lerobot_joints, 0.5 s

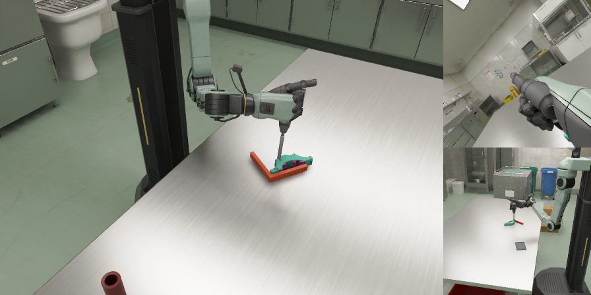R joints 55 5 113 83 -86 17, 513 -162 969, 42 89 -18, 91 -41 11, 0, tips 80 114 95, 29 41 75, 6 38 73, -15 39 78. Torso joints 539. Base. Camera 694 -1130 1542, -33 71 -63, 91 41 -1
{"j1.pos": 54.9, "j2.pos": 5.0, "j3.pos": 113.0, "j4.pos": 82.5, "j5.pos": -85.7, "j6.pos": 16.9, "grip.pos": 0, "thumb_x.pos": 79.8, "thumb_y.pos": 114.2, "thumb_z.pos": 95.3, "index_x.pos": 29.2, "index_y.pos": 40.8, "index_z.pos": 74.6, "middle_x.pos": 6.4, "middle_y.pos": 37.7, "middle_z.pos": 72.9, "ring_x.pos": -15.2, "ring_y.pos": 38.6, "ring_z.pos": 78.3, "t1.pos": 539.3, "forward.pos": 0.0, "left.pos": 0.0, "turn_left.pos": 0.0}

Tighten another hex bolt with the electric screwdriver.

{"j1.pos": 57.5, "j2.pos": 7.9, "j3.pos": 106.9, "j4.pos": 88.3, "j5.pos": -85.9, "j6.pos": 21.9, "grip.pos": 0, "thumb_x.pos": 79.3, "thumb_y.pos": 114.2, "thumb_z.pos": 95.8, "index_x.pos": 29.0, "index_y.pos": 44.4, "index_z.pos": 72.3, "middle_x.pos": 6.3, "middle_y.pos": 40.9, "middle_z.pos": 68.6, "ring_x.pos": -15.0, "ring_y.pos": 41.3, "ring_z.pos": 74.0, "t1.pos": 539.2, "forward.pos": 0.0, "left.pos": 0.0, "turn_left.pos": 0.0}
